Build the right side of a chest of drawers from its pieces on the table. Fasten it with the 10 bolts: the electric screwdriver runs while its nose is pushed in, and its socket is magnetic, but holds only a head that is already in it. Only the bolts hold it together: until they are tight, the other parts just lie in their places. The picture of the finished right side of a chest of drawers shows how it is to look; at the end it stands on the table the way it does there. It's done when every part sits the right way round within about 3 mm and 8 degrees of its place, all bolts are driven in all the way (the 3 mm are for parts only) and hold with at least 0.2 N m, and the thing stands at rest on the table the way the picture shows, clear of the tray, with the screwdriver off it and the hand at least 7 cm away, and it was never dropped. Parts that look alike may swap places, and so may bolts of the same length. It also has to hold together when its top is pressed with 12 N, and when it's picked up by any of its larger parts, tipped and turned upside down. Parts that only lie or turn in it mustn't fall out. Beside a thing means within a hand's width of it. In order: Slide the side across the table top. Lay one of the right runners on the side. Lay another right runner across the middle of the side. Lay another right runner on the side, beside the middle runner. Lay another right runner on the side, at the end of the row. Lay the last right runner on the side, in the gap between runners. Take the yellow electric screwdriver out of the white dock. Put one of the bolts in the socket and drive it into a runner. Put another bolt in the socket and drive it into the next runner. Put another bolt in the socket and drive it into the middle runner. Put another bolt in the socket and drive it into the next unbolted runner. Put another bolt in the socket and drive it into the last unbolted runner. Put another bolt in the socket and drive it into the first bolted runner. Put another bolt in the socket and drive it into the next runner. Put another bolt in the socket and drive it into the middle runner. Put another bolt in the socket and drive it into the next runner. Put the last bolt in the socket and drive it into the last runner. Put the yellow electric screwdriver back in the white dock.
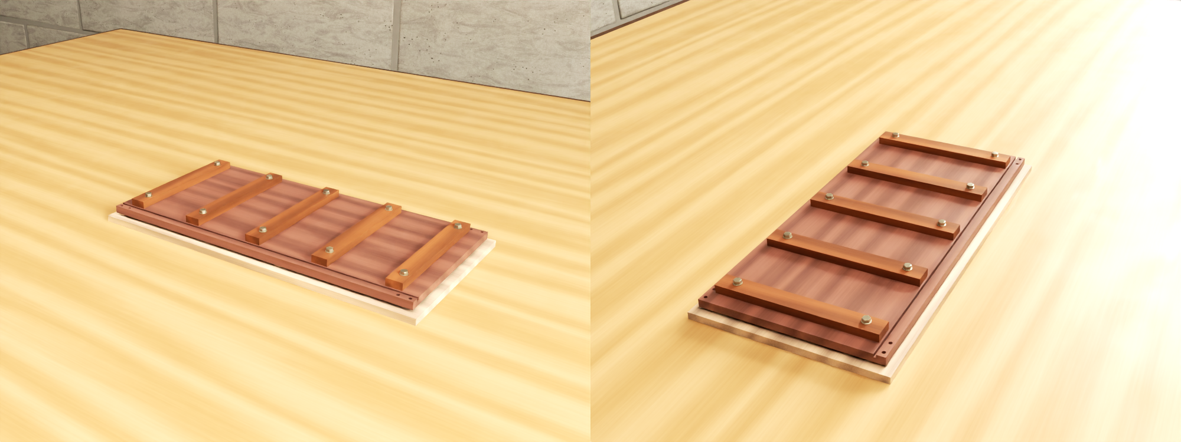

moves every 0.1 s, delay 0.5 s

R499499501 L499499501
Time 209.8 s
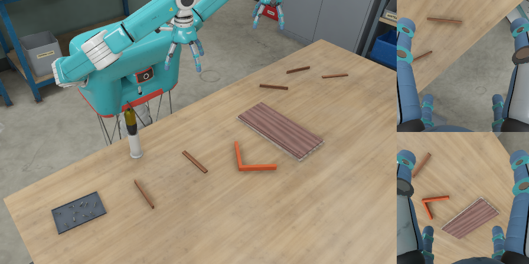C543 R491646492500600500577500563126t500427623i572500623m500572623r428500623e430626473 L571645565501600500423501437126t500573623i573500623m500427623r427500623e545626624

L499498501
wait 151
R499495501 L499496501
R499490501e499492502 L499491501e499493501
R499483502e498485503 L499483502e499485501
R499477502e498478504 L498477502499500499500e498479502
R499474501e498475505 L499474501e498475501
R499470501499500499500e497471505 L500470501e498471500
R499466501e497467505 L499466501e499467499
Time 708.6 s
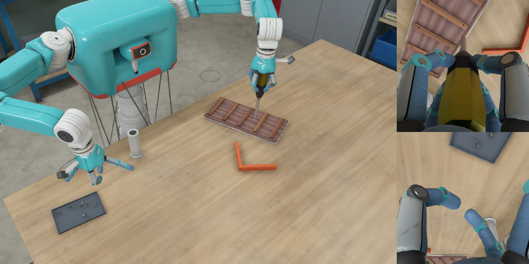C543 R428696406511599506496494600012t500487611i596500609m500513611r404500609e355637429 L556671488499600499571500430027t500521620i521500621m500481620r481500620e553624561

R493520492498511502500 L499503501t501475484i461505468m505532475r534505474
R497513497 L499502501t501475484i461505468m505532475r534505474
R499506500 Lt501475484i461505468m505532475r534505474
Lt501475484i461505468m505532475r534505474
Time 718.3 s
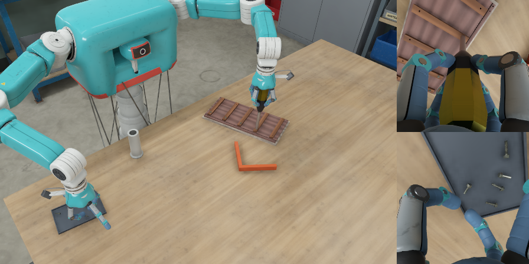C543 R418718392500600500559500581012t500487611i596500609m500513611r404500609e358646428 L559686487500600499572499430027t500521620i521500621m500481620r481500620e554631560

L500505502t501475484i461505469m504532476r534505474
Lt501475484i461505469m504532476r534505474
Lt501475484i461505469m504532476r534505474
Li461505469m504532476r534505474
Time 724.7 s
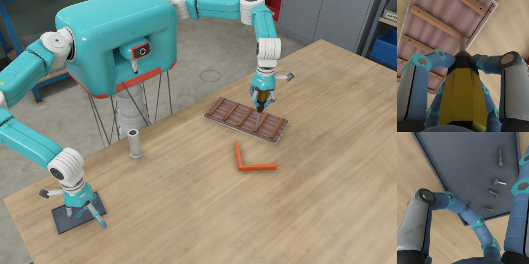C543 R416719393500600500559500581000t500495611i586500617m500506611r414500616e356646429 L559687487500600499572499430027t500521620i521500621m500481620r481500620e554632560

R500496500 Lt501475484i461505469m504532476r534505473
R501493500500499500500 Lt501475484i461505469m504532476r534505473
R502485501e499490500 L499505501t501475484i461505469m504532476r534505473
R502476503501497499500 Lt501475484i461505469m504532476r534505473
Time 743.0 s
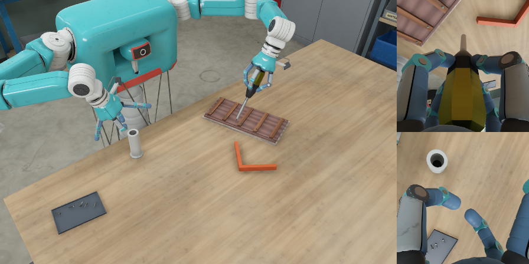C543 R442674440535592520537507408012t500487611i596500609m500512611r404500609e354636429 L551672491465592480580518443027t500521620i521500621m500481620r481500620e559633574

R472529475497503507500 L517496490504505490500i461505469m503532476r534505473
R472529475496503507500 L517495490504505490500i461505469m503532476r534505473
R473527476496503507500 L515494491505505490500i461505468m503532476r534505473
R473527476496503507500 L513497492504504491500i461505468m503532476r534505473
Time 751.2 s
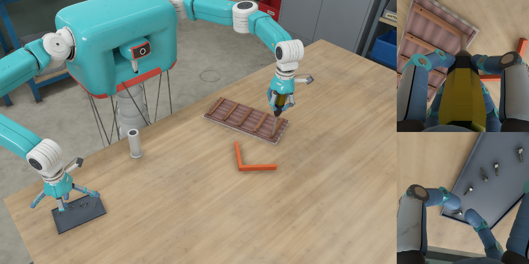C543 R399718400501600500520500402012t500487611i596500609m500512611r404500609e340642435 L573685479500600499571500430027t500521620i521500621m500481620r481500620e546633547

Li461505470m503532476r535505473
Li461505469m503532476r535505473
Li461505469m503532476r535505473
Li461505469m503532476r535505473
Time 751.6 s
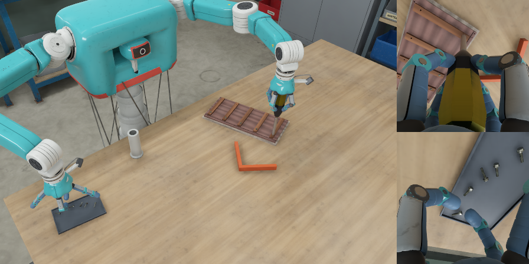C543 R399718400501600500520500402012t500487611i596500609m500512611r404500609e340643435 L573685479500600499571500430026t500521620i521500621m500481620r481500620e546633547

L500504501i461505470m503532476r535505473
Li461505470m503532476r535505473
L499504501i461505470m503532476r535505473
L499504500i461505470m503532476r535505473
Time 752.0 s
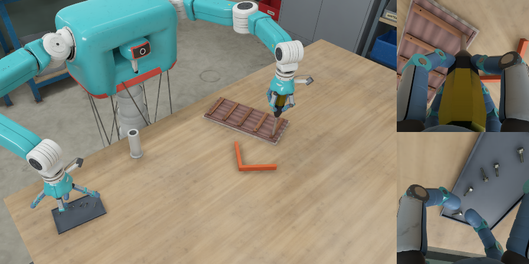C543 R399718400501600500520500402012t500487611i596500609m500512611r404500609e340643435 L573685479500600499571500430026t500521620i521500621m500481620r481500620e546634547

L499505501i461505470m503532476r535505473
R500498500 Li461505470m503532476r535505473
L500504501i461505470m503532476r535505473
Li461505470m503532476r535505473
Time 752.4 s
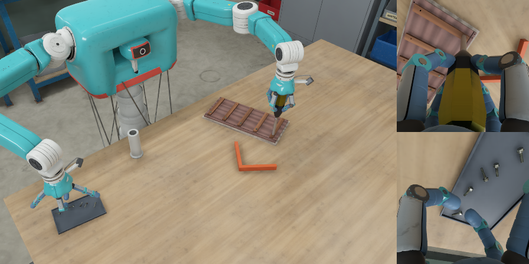C543 R399718400501600500520500402012t500487611i596500609m500512611r404500609e340643435 L573686479500600499571500430026t500521620i521500621m500481620r481500620e546634547

Li461505470m503532476r535505473
L499505501i461505470m503532476r535505473
Li461505470m503532476r535505473
Li461505470m503532476r535505473
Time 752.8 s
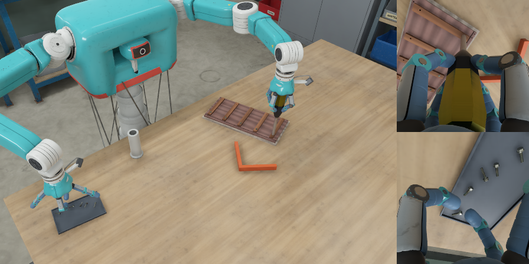C543 R399718400501600500520500402012t500487611i596500609m500512611r404500609e340642435 L573686479500600499571499430026t500521620i521500621m500481620r481500620e546634547

Li461505470m503532476r535505473
Li461505470m503532476r535505473
Li461505470m503532476r535505473
Li461505470m503532476r535505473
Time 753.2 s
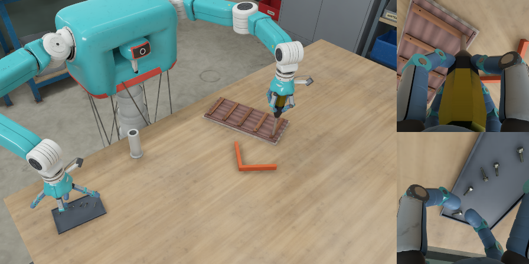C543 R399718400501600500520500402012t500487611i596500609m500512611r404500609e340642435 L573686479500600499571499430026t500521620i521500621m500481620r481500620e546634547

L500505501i461505470m503532476r535505473
Li461505470m503532476r535505473
Li461505470m503532476r535505473
Li461505470m503532476r535505473
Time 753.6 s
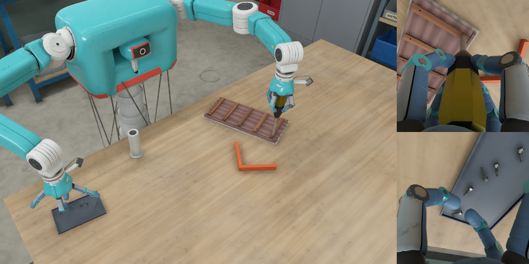C543 R399718399501600500520500402012t500487611i596500609m500512611r404500609e340642435 L573686479500600499571499430026t500521620i521500621m500481620r481500620e546634547

L499505501i461505470m503532476r535505473
Li461505470m503532476r535505473
Li461505470m503532476r535505473
Li461505470m503532476r535505473
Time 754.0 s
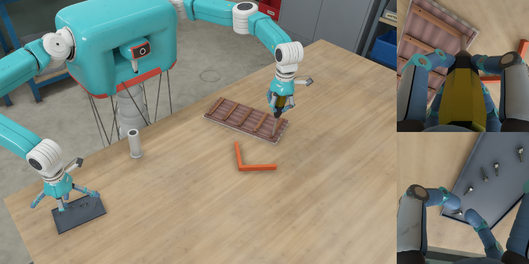C543 R399718400501600500520500402012t500487611i596500609m500512611r404500609e340642435 L573686479500600499571499430026t500521620i521500621m500481620r481500620e546634547

Li461505470m503532476r535505473
Li461505470m503533476r535505473
L500505501i461505470m503533476r535505473
Li461505470m503532476r535505473
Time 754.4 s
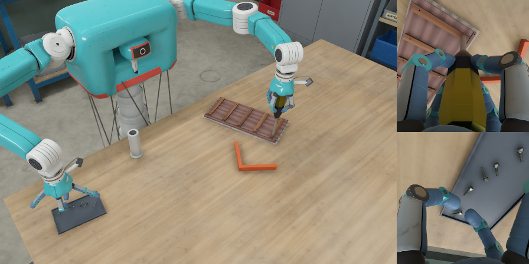C543 R399718400501600500520500402012t500487611i596500609m500512611r404500609e340642435 L573687479500600499571499430026t500521620i521500621m500481620r481500620e546634547

Li461505470m503532476r535505473
Li461505470m503533476r535505473
R500500500 L499505501i461505470m503533476r535505473
R501502500 Li461505470m503533476r535505473
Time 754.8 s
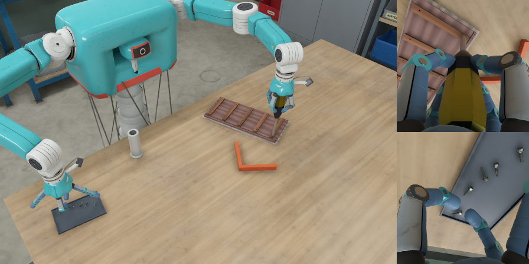C543 R399718400501600500520500402012t500487611i596500609m500512611r404500609e340642435 L573687479500600499571499430026t500521620i521500621m500481620r481500620e546634547

R502503500 Li461505470m503532476r535505473
R503504500 Li461505470m503532476r535505473
R502504500500499501500 Li461505470m503533476r535505473
R502504501 Li461505470m503533476r535505473
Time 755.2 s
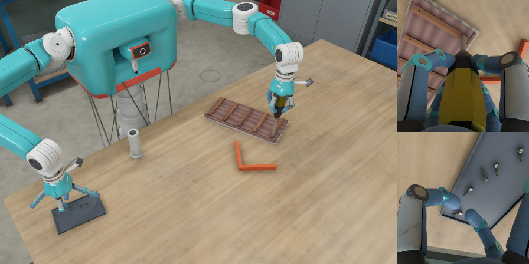C543 R399718400501600500520500402012t500487611i596500609m500512611r404500609e340642435 L573687479500600499571499430026t500521620i521500621m500481620r481500620e546634547

R502503501 Li461505470m503533476r535505473
R502504500 Li461505470m503533476r535505473
R501504500 Li461505470m503533476r535505473
R501504500 Li461505470m503533476r535505473
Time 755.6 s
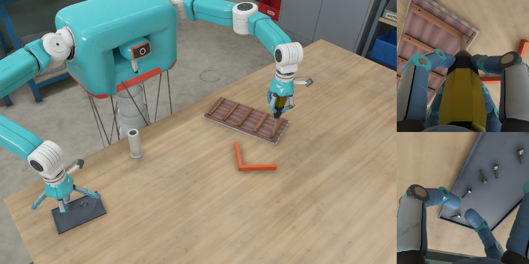C543 R400720399501600500520500402012t500487611i596500609m500512611r404500609e340644435 L573687479500600499572499430027t500521620i521500621m500481620r481500620e546634547

R501504500 Li461505470m503533476r535505473
R501504500 Li461505470m503533476r535505473
R500502499 Li461505470m503533476r535505473
R500501497 Li461505470m503533476r535505473
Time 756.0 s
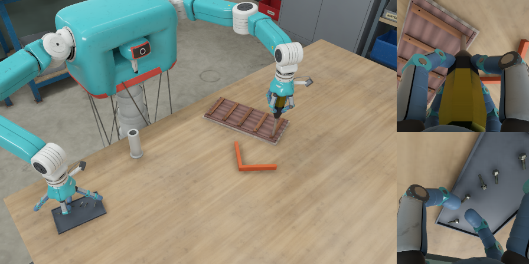C543 R401722399500600500521500402012t500487611i596500609m500512611r404500609e341645434 L573687479500600499571499430027t500521620i521500621m500481620r481500620e546634547

R501501496 Li461505470m503533476r535505473
R501500495t500499501i501500499 Li461505470m503533476r535505473
R501500496i501500499 Li461505470m503533476r535505473
R501500497t500499501i501500499 Li461505470m503533476r535505473
